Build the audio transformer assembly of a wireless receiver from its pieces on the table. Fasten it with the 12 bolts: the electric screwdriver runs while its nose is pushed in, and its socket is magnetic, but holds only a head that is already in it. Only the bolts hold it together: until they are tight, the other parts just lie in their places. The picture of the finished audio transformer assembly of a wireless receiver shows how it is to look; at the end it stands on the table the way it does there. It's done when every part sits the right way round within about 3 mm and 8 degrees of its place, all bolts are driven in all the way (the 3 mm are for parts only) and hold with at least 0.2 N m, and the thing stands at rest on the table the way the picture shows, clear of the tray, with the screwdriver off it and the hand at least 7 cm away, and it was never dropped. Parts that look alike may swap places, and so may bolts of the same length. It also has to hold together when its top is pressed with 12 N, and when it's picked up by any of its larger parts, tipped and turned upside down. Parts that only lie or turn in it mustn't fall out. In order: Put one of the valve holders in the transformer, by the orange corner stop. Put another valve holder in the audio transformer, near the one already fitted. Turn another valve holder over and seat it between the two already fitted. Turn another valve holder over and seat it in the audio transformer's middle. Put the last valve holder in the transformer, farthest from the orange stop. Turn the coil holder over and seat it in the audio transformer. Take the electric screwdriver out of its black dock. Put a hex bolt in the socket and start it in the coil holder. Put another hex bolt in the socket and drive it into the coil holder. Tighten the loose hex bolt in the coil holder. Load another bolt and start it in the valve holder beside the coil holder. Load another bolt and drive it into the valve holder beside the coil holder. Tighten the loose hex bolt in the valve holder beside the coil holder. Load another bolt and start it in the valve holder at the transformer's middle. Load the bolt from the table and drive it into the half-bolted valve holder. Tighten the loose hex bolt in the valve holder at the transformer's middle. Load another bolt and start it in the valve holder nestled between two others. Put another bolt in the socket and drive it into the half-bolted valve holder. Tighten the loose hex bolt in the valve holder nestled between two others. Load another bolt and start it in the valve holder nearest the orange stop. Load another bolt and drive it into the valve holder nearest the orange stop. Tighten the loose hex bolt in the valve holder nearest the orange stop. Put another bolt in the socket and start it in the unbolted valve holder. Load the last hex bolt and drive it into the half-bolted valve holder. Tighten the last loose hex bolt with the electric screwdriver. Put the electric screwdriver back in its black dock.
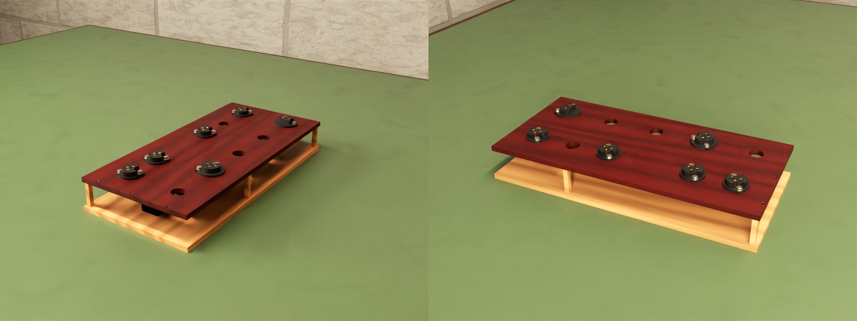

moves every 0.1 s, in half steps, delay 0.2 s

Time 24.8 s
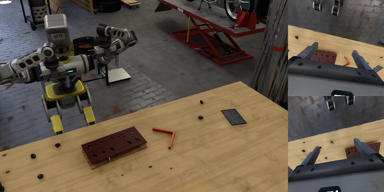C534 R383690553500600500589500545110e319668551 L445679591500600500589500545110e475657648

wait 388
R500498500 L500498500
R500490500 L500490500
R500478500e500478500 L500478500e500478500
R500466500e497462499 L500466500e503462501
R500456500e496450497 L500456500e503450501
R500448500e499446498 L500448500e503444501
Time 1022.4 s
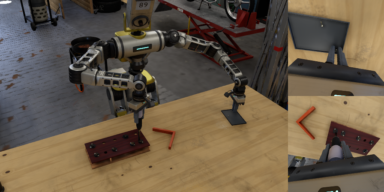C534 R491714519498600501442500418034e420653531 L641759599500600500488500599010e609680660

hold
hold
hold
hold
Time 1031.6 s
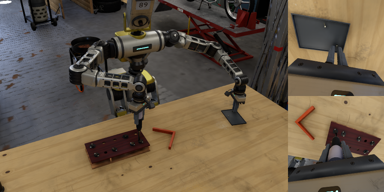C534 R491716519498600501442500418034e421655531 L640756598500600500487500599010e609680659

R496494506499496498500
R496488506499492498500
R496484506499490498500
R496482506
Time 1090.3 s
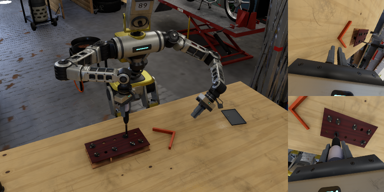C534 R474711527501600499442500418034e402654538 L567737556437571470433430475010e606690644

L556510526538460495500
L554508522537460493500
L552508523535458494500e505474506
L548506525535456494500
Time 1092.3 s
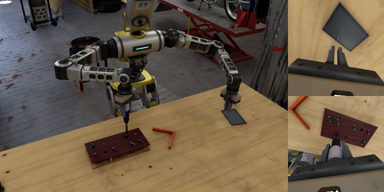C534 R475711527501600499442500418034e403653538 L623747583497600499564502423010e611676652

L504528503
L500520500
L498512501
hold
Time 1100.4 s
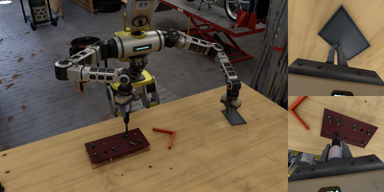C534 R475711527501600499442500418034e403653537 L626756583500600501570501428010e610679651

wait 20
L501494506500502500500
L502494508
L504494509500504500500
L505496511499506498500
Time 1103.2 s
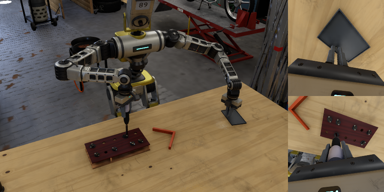C534 R475711527501600499442500418034e403653537 L627756585500600501567501425010e610678651

L504498507
R497494504 L503498505
R500496504 L500500504
R500496504 L498502505
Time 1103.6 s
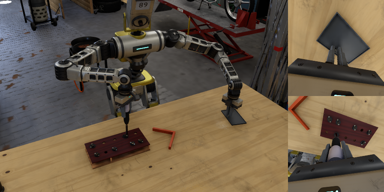C534 R475711527500600499442500418034e403653537 L629757586500600501564501423010e610678652

R499496503 L498504505
R497498504 L497500504
R498500505 L497496504
R498500505
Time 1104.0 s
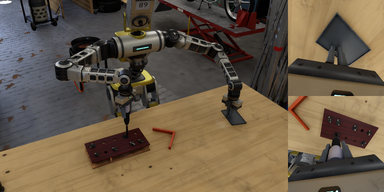C534 R475712526501600499442500418034e403653537 L629759587500600501564501423010e610679652

R497502504
R497502504
R500502504
R500502504
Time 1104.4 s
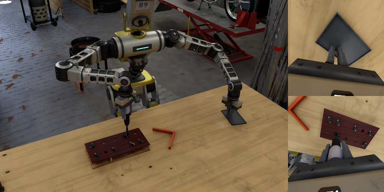C534 R475714526501600499442500418034e403654537 L629759587500600501564501423010e610679652

hold
R498494505 L497496504
hold
hold
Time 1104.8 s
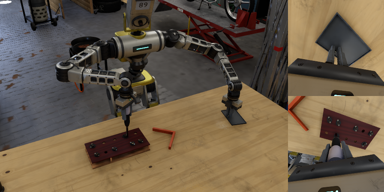C534 R475715526500600500442500418034e404654537 L629759587500600501564501423010e610679652

hold
hold
hold
hold
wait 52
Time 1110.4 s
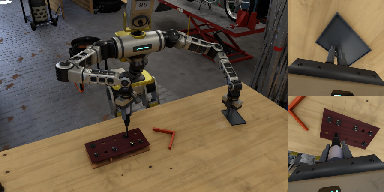C534 R475715526500600500442500418034e404654537 L629759587500600501564500423010e610679652

L499496503500500500496
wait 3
R498498505
R498502505 L504494504
R498508505 L513492504
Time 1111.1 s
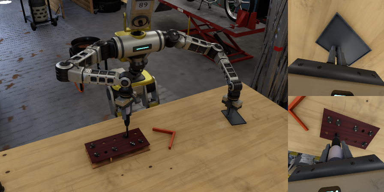C534 R475715526500600500442500418034e404654537 L629759586500600501564501423006e610679651

R497508504 L522494504
R497508504 L521494503
L517494503
L507496505499500498504
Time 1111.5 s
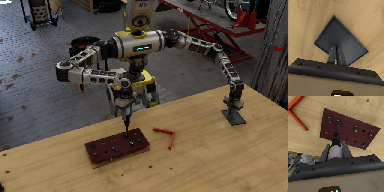C534 R475716526500600500442500418034e404655537 L632759586500600501564501423006e610679651

hold
hold
hold
hold
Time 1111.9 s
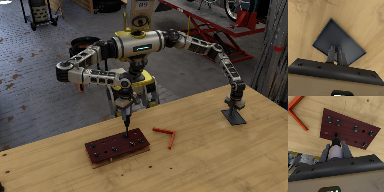C534 R475716526500600500442500418034e404655537 L633759587500600501564501423010e610679650

R498506505
L501494502
R496506506 L500490504
L499486503
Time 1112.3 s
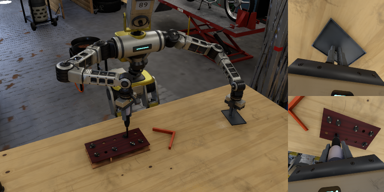C534 R475716526500600500442500418034e404655537 L633759587500600501564501423010e610679650

R498506505 L492482497
R498506505 L484480490
R498502505 L483482488
R496498504498496496500 L484484490
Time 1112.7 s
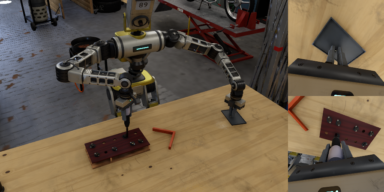C534 R475716526500600500442500418034e404655537 L632757586500600501564501423010e610679650

R496492504498492496500 L488488495
R496488506497490499500
R499484507 L497494504
R499478507
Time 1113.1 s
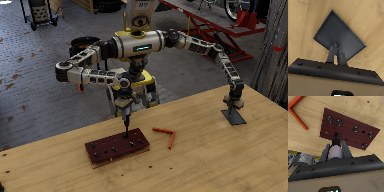C534 R475715526501600500445500416034e403655537 L630756583500600501564501423010e610679649

R500470504
R498468505
R498470505500502500500
R498472505499506498500
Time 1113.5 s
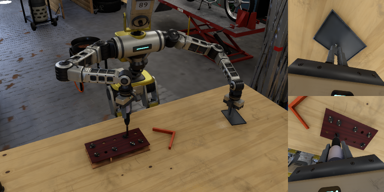C534 R475713526501600499447500415034e403654537 L630756583500600501564501423010e610679649

R498478505499508498500
R496484504500508500500
R496488504
hold
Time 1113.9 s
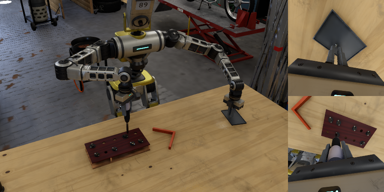C534 R476708527501600499443500418034e403652537 L630756583500600501564501423010e610679649

R498492505
hold
hold
hold
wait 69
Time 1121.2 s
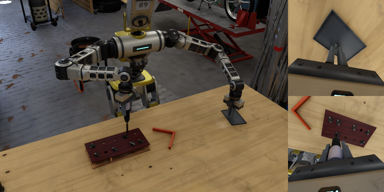C534 R475708526501600500442500418034e403652537 L630756583500600501564501423010e610679649

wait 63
L498492505499500498503
L498494505
L497498504
L496502504498502501500
L496506506498502501503
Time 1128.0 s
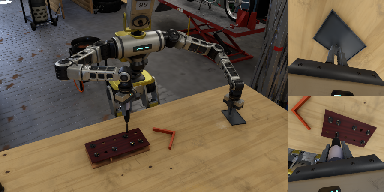C534 R475708526501600500442500418034e403652537 L630756583501600501564500423010e610679649

L496506506500502500503
L497502504499502498495
hold
hold
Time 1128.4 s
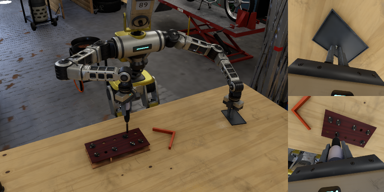C534 R475708526501600500442500418034e403652537 L630759584500600501563501422013e609680649

hold
hold
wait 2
L497494504
hold
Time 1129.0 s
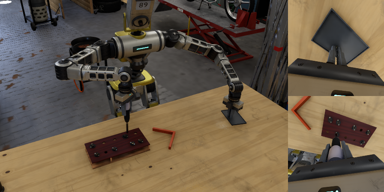C534 R475708526501600500442500418034e403652537 L630759584501600501563500422007e609680649

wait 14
L497492504498500501493
hold
hold
hold
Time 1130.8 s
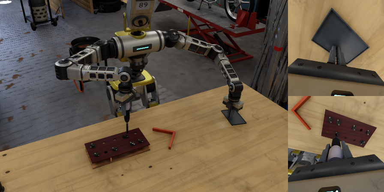C534 R475708526501600500442500418034e403652537 L630759583500600501563500422002e609680649

R503490505
R511486508 L497488504
R524482508 L496476502
R538476510 L496462500500502500500
R555468512 L488452499497508504500
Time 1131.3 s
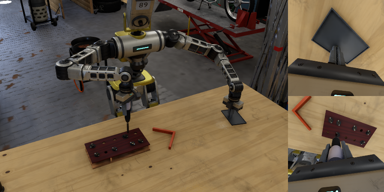C534 R477708526501600500442500418034e404652537 L629759583500600501563500422002e609680649

R570462514497500499500 L479450497496518506500
R581460513 L467454492494528510500
R586460515 L453468486491538513500
R583460514e585472491 L444480481488544515500
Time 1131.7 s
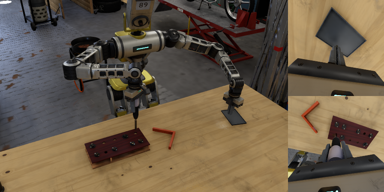C534 R489703528501600500442500418034e416650532 L627751582498600500557501418002e610677651

R578466512 L438488475485548514500
R564474508 L435492472483550515500
R548480507 L435492472481550516500
R532484506 L437488473478550513500
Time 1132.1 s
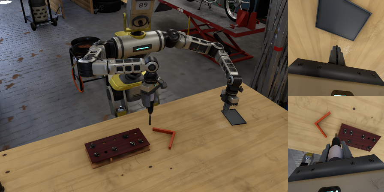C534 R508696529501600499442500418034e435645530 L616747577486599494528498404002e610677650

R516490505 L439486472477548512500
R504494504 L437486473475548513500
L436486474475548513500
R498492505 L437484473472548512500
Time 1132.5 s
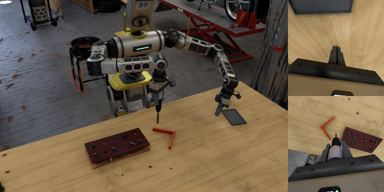C534 R516695530501600499442500418034e443644530 L603746570472595487492484402002e610680648

L441484471469546509500
L443484475469544509500
L438484475466544508500
L438484475465544506500
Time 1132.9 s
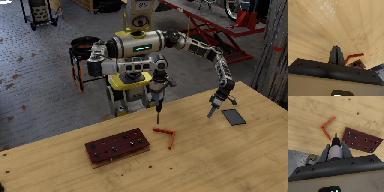C534 R516695530501600499442500418034e443644530 L590744564459589481461463416002e608683646

L437486473463542507500
L439484472463540507500
L440482474461540506500
L439482477460538505500
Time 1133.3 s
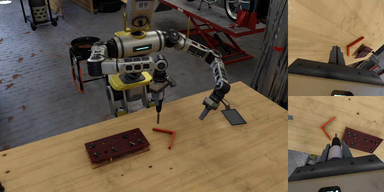C534 R516695530501600499442500418034e443644530 L576743557446580475440442445002e606687643

L439484477457536504500
L439486477456536502500
L439488477454534503500
L439488477454532503500
